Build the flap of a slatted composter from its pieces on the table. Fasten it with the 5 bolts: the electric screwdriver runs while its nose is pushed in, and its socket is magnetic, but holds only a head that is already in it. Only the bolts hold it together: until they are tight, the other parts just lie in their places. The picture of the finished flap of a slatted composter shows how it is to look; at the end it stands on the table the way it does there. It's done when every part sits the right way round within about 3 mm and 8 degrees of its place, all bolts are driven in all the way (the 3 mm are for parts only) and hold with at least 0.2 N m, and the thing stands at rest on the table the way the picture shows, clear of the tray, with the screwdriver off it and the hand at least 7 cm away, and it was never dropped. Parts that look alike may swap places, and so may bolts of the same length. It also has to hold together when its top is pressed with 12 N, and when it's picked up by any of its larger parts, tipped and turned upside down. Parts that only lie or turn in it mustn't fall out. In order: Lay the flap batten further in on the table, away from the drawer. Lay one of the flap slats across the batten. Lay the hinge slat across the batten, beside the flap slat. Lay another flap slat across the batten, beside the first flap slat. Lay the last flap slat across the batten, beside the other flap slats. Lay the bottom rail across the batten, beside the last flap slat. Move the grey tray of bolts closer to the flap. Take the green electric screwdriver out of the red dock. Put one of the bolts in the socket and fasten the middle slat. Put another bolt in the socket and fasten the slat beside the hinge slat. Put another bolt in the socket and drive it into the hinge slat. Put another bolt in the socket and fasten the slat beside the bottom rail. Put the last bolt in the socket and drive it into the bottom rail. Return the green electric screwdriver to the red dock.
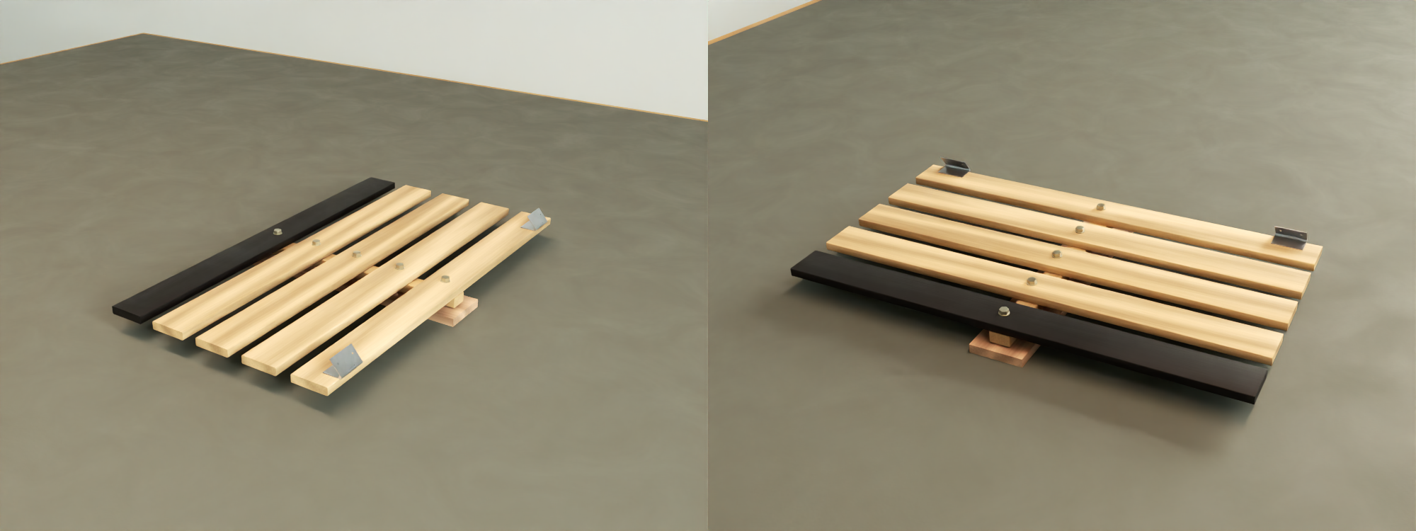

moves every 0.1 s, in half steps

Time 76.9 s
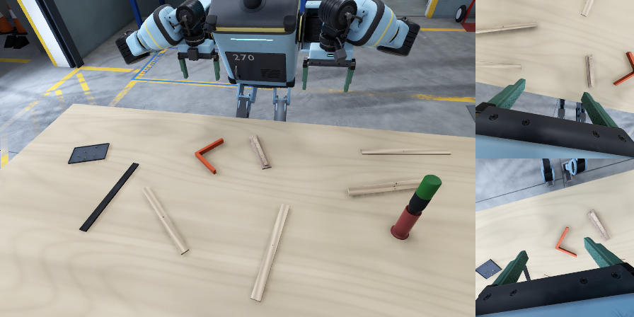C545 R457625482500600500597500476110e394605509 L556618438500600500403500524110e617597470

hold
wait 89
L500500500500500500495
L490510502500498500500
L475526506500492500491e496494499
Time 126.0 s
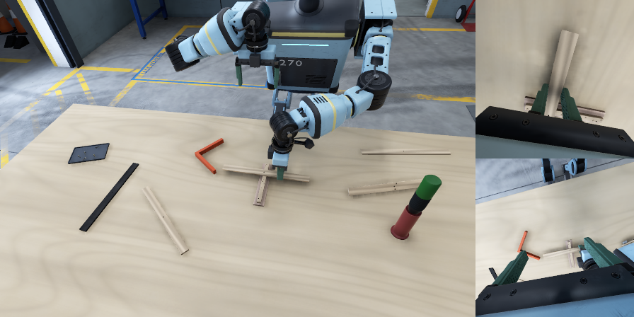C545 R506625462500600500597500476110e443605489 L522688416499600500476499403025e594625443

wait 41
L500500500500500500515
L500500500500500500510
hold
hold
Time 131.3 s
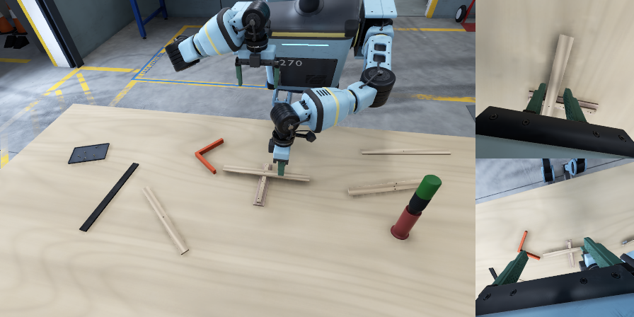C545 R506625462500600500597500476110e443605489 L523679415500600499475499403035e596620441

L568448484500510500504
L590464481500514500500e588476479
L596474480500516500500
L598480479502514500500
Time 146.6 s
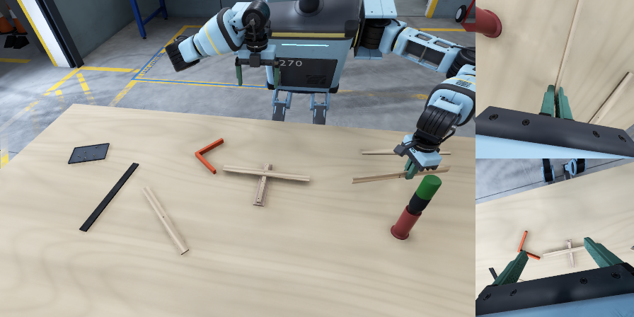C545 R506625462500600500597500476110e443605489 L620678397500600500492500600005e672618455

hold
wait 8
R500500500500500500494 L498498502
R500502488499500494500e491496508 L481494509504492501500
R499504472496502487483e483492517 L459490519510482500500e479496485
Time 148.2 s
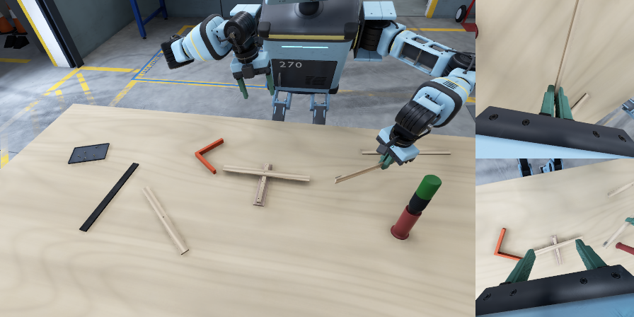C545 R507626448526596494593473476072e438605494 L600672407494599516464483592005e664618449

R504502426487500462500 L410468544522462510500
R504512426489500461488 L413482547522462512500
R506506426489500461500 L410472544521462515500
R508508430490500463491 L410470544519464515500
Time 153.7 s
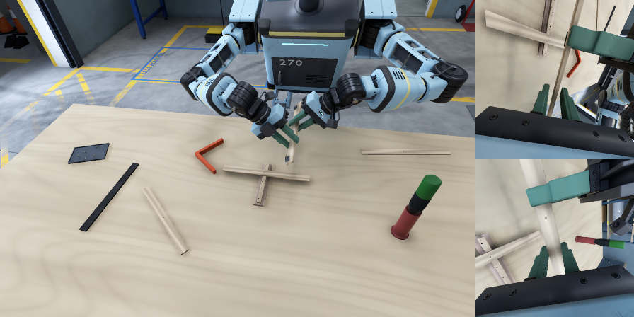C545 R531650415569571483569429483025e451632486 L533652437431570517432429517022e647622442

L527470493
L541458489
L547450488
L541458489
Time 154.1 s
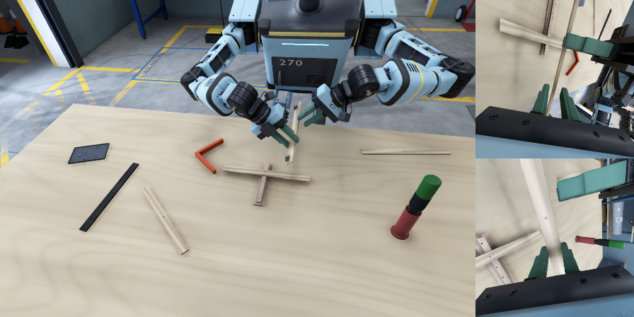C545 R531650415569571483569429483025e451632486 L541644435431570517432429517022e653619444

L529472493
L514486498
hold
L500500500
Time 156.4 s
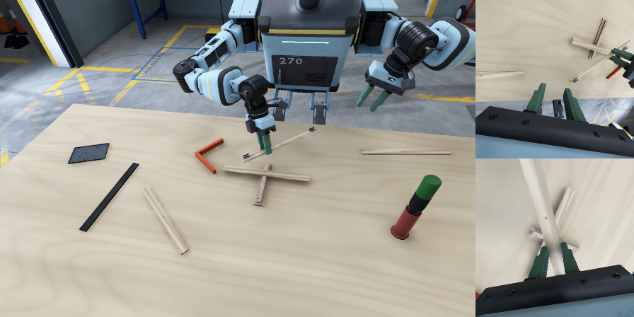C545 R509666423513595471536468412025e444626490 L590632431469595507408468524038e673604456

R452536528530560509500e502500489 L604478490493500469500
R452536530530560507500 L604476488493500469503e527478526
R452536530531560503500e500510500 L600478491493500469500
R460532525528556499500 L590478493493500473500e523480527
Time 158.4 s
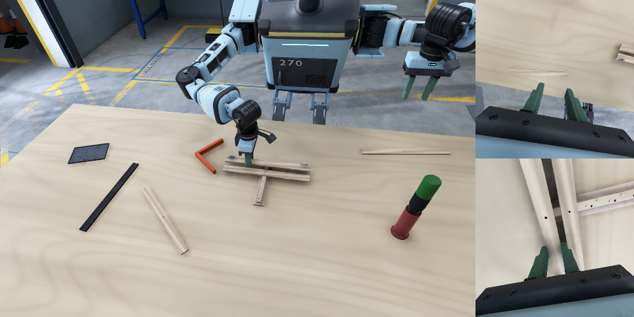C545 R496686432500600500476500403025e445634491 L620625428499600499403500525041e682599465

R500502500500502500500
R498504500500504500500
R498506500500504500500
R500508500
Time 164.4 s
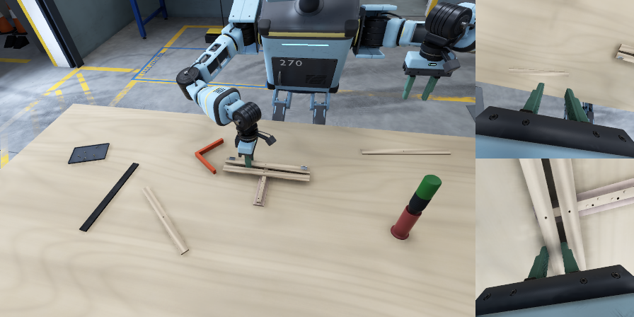C545 R496688432500600500474500403025e445635491 L620625428499600499403500525041e682599465

R500500500500500500505
hold
L500500500500500498500
hold
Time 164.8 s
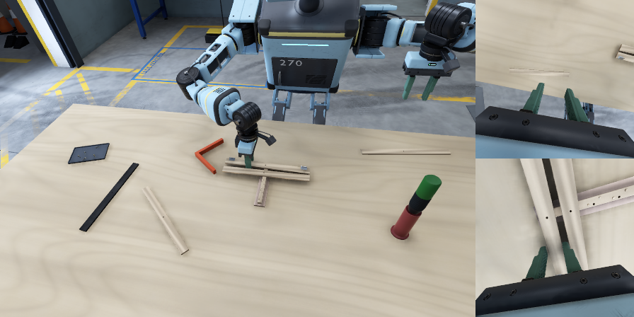C545 R496688432500600500474500403030e445635491 L620625428500600499403500525041e682599465

R500498502 L507512505
R500494502 L518528513
R500486502 L532546523
R500476502 L540558530
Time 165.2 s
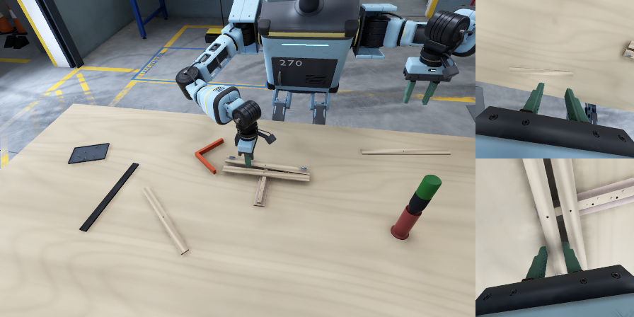C545 R496686433500600500474500403030e445634491 L625632432500600499403501525041e686602469

R500462502 L545568535
R500448500 L548572534
R500450500 L548570532
R502462500 L545564529
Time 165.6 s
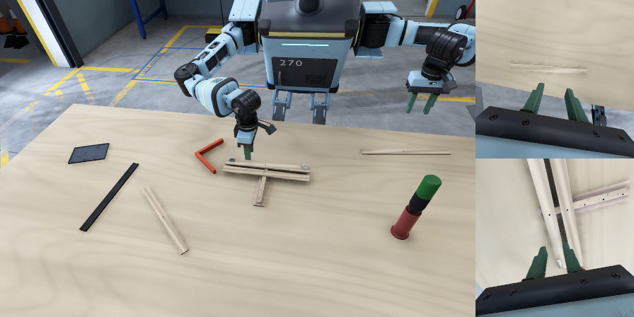C545 R496677433500600500474500403030e444630490 L635648439500600499403501525041e695608482

R500478500 L537552524
L525538518
L514522510
R500500498
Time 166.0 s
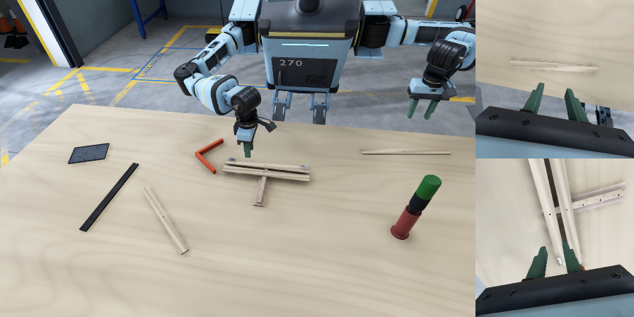C545 R496675433500600500474500403030e444629490 L640655442500600499403501525041e699610491

hold
hold
hold
hold
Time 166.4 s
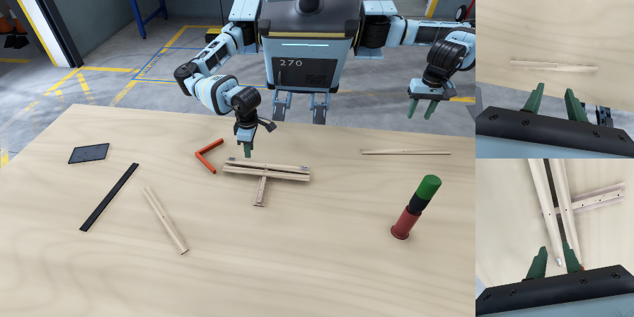C545 R496674432500600500474500403030e445629490 L640655442500600499403501525041e699610491

hold
hold
hold
hold
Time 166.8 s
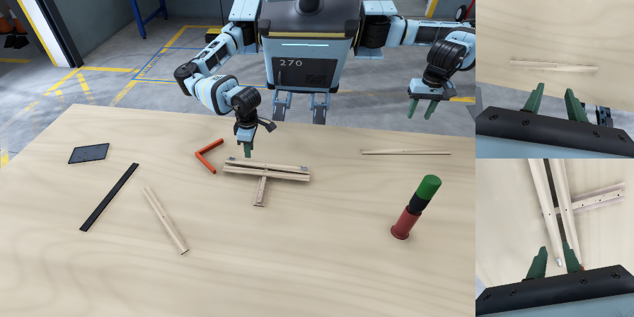C545 R496675432500600500474500403030e445629490 L640655442500600499403501525041e699610491

hold
hold
hold
hold
hold
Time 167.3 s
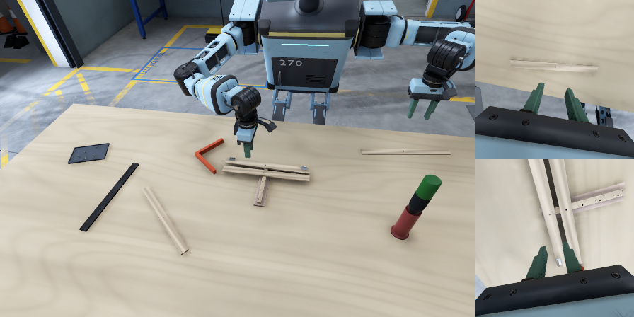C545 R496675432500600500474500403030e445629490 L640655442500600499403501525041e699610491

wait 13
L498504500500506500500
L492516499500522500500
L485530496500540500500
L479542495500558500500
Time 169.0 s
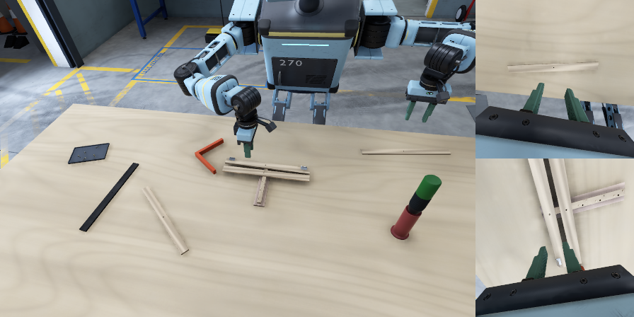C545 R496674432500600500474500403030e445629490 L638658442500600499408501540041e698610490

L473550496500570500500
L471554497500572500500
L471554497500572500500
L473552498500574500500e487506474
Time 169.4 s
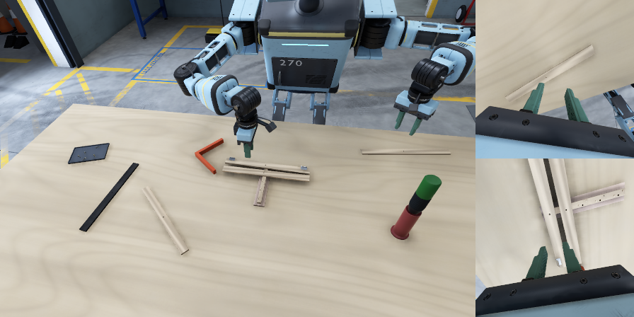C545 R496675432500600500474500403030e445629490 L632669441500600499441501581041e696613484

L473554498500574500500
L471554497500574500500
L473556496500568500503
L477556496500554502500
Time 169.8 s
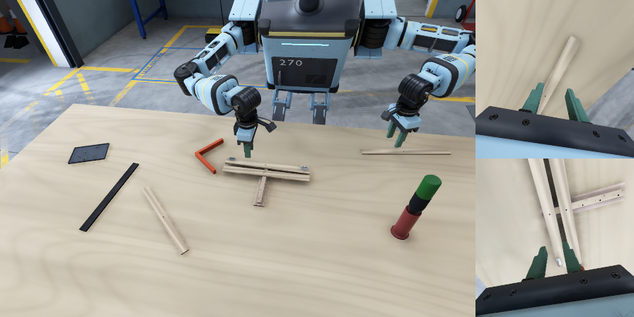C545 R496675432500600500474500403030e445629490 L626681440501600500491500600044e693615478

L483556497500538502494
L491548497498520500500
L498534498
L500518500
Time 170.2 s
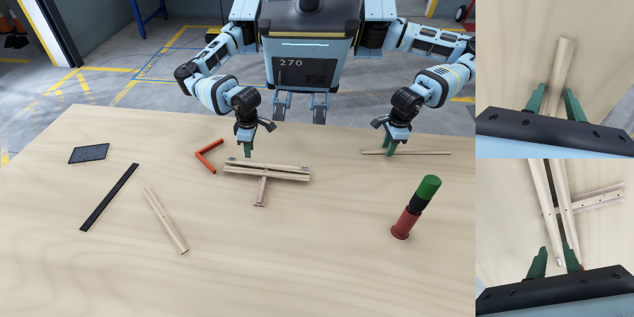C545 R496675432500600500474500403030e445629490 L624691440500600499509501600038e691619475

hold
hold
hold
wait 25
L500500500500500500462
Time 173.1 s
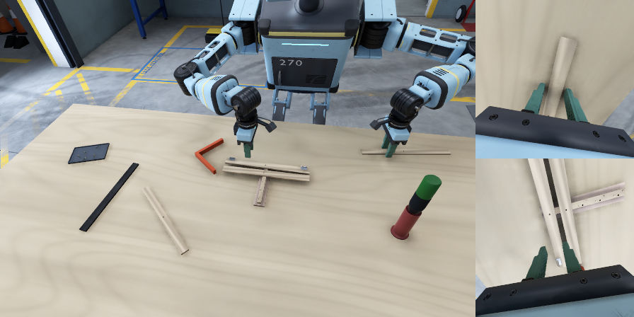C545 R496675432500600500474500403030e445629490 L624692440500600499509501600038e691619475

hold
hold
hold
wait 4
R495494505500496500500 L500490500
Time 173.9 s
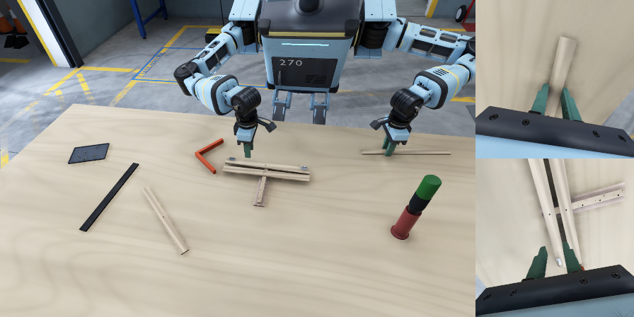C545 R496675432500600500474500403030e445629490 L624692440500600499509501600025e691619475

R483480517500484500500 L500466500
R469460530500472500500 L490444502e499480496
R456446542500462500500e457468536 L465434506502502500500
R452438549500454500500 L437442511502504500500
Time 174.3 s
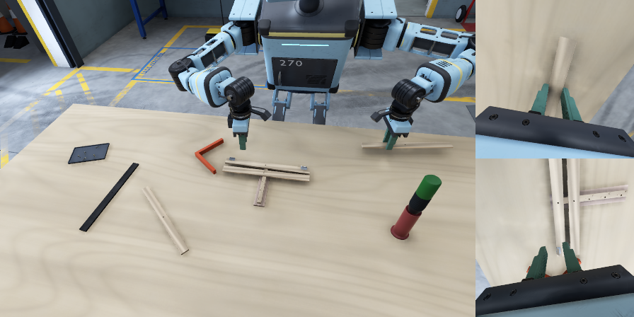C545 R490667439500600500493500400030e438625495 L621682440500600499509501600025e690615474

R448432550500452500500 L413468513500504500500
R446432552502452500500e454452550 L401492513500506500500
R442428552502452500500 L395496514500506500500
R442428552502452500500e459448560 L395496516500506500500
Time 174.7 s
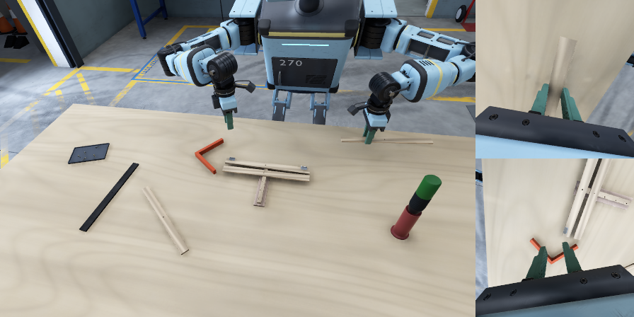C545 R478652449500600500529500404030e428616506 L600677443500600499513501599025e676617458

R444430552502450500500e464446561 L395496516500506500500
R446432550500450500500 L397496515500506500500e404502439
R446432552502452500500e476460561 L399496515500504500500
R448430550500454500500 L397494515500504502500e397498457
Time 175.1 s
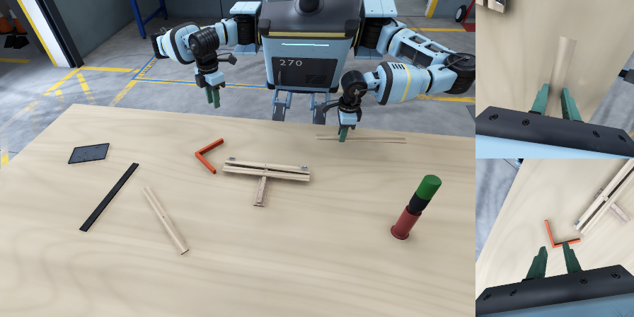C545 R466637461500600500561500421030e421605519 L578676446500600499517501599025e655617445

R450440549502456500500e483470556 L399500517500506502500
R456450542502462502500 L401498515500506500500e396510471
R470458527500472500500e492472536 L396490512498506500500
R481486517502482500500 L401502517500506500500e396512485
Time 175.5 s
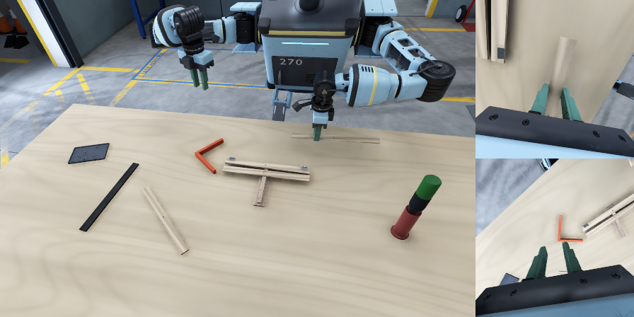C545 R457626469500600500581500441030e418601529 L556676450501600500521500598025e632618438

R491488506e500490510 L402496511498506502500
L419504512
L438492506500502502500
L463500506500502500500
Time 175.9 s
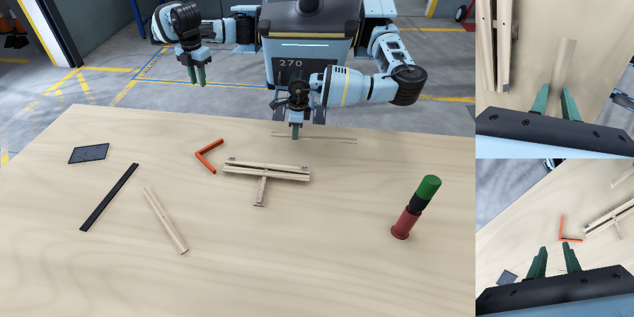C545 R455624470500600500583500444030e418600531 L538675452500600500524500597025e614619438

L482502503
hold
hold
hold
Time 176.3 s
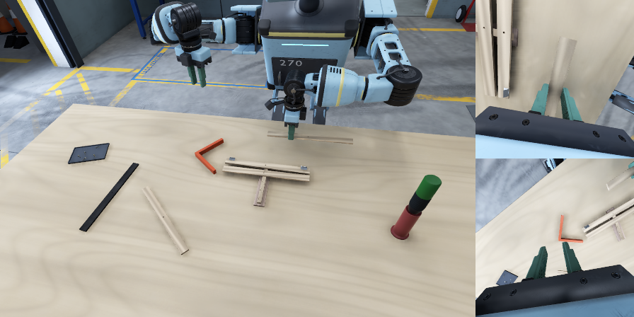C545 R455625470500600500583500444030e418600531 L536675453500600499524500597025e612619438

hold
B501499500
B506496500
L500500500 B514490500
B523483500
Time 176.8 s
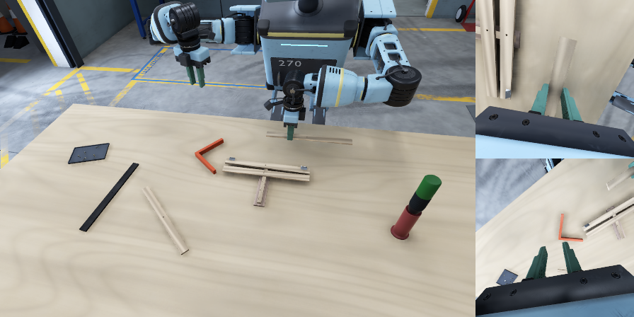C545 R454624469500600500583500444030e416600528 L534675451500600499524501597025e609619436

B532477500
B539472499
B544468499
B547466499
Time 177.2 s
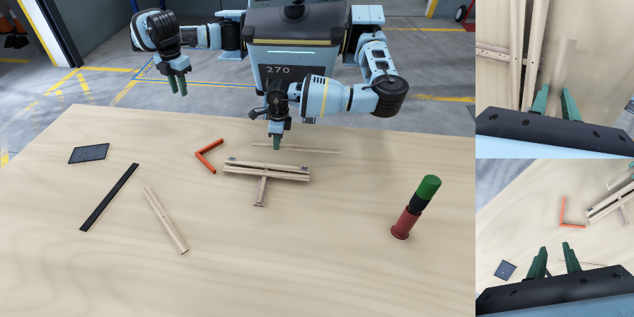C545 R438624456500600500582500443030e401600516 L519675438500600499525501597025e594619423

B547466500
R500500500 B545467500
B542469499
B536473499
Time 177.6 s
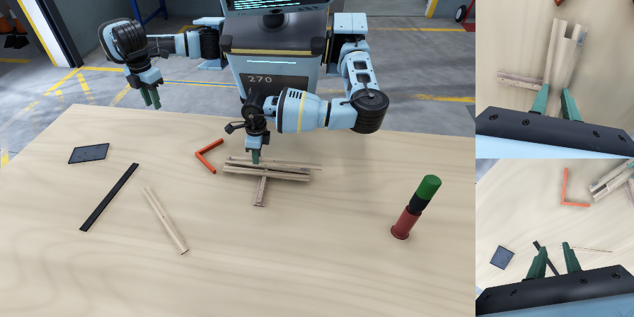C545 R419625440500600500582500443030e382600501 L499676422500600500525500597025e575619407

B529479500
B521485500
B512492500
hold
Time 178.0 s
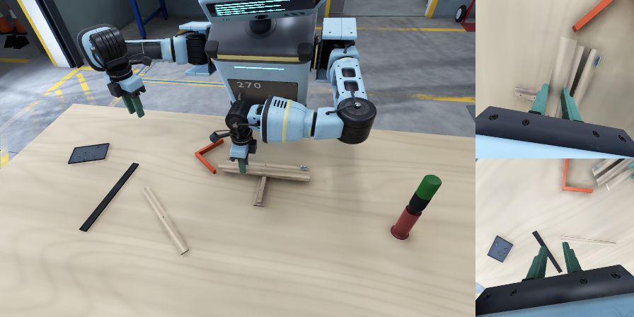C545 R409625432500600500582500443030e373600493 L490676414500600500525500597025e566619399

hold
hold
hold
hold
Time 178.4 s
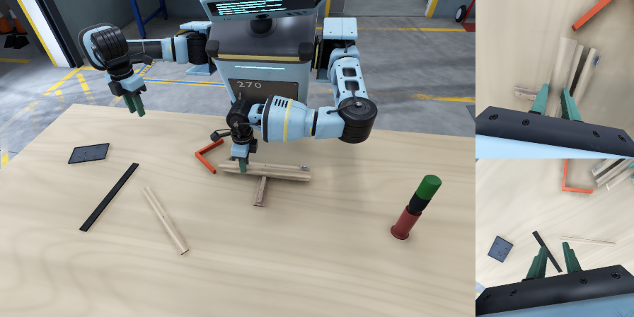C545 R410624433500600500582500443030e373600493 L491675415500600499525501597025e566619400

hold
hold
hold
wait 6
L500508498
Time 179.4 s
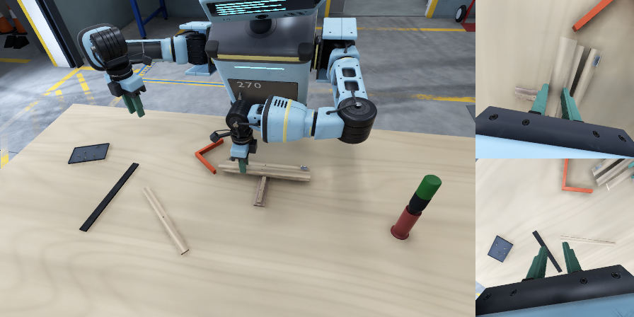C545 R410624432500600500582500443030e373600493 L490676415500600499525500597025e566619400

L498522498
L497534496
L499538496
L500534498
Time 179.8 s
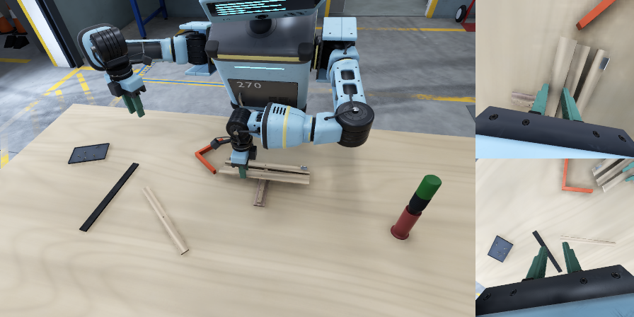C545 R410625432500600500582500443030e373600493 L490683414500600500525500597025e566623400

L500528498
L500516498
L500506500
hold
hold
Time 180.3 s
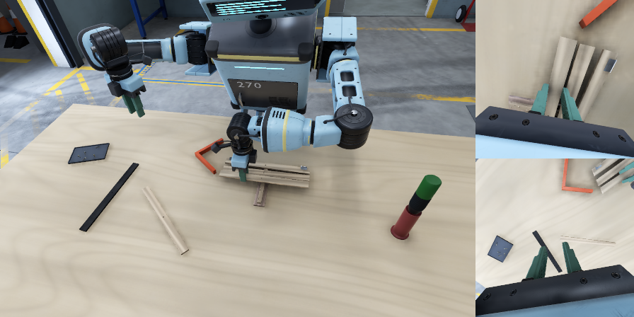C545 R410625432500600500582500443030e373600493 L490686414500600500525500597025e566625400

hold
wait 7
L499504496500498500500
L501508494500494500500
L501508494
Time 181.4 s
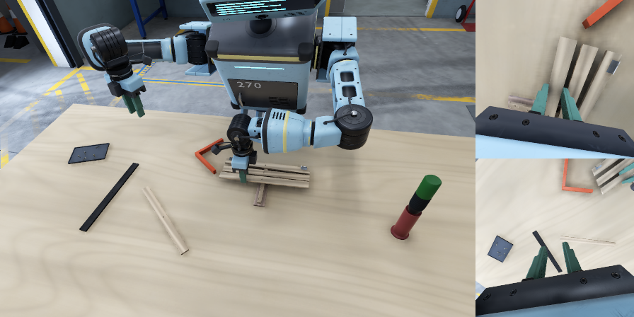C545 R410625432500600500582500443030e373600493 L490687413500600500522500597025e566625400

L501508496
L500508498
L500508500
L500508500
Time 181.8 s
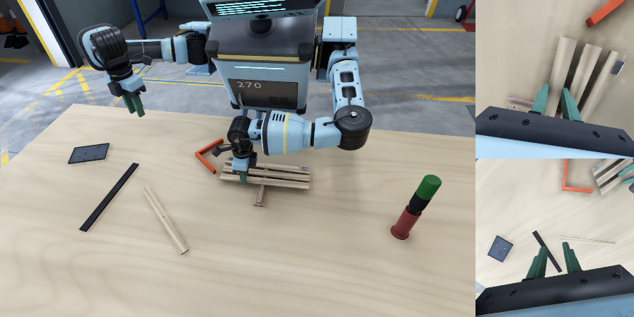C545 R410624433500600500582500443030e373600493 L490688413501600500522500598025e566626401

L500498500
hold
hold
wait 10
L500502502
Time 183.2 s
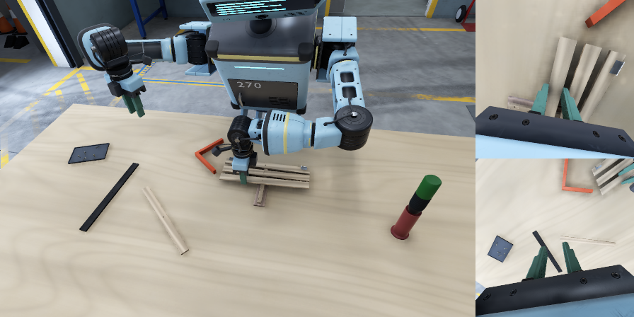C545 R410625432500600500582500443030e373600493 L490688413500600500522500597025e566626401

hold
L500504502
hold
hold
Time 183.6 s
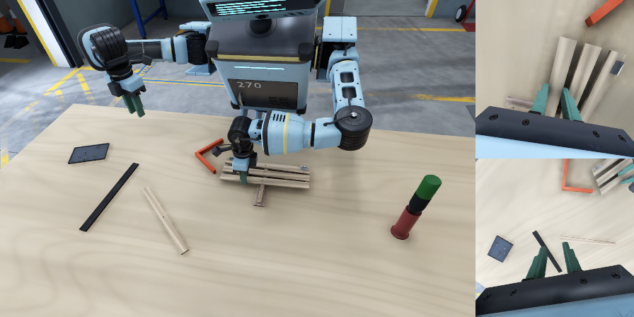C545 R410625432500600500582500443030e373600493 L490688413500600500522500597025e566627401

hold
hold
L500500500500498500500
hold
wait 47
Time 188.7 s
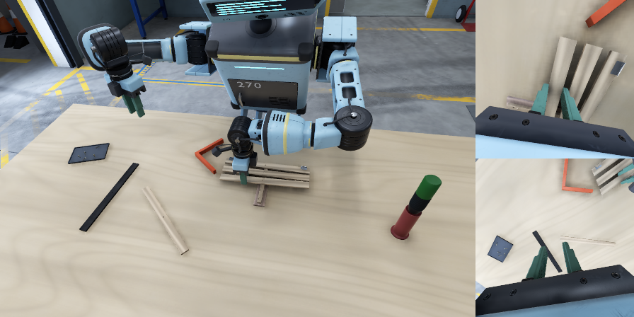C545 R410625432500600500582500443030e373600493 L490688413500600499522500598025e566627401

L500500500500500500515
L500500500500500500505
R500500500500498500500
hold
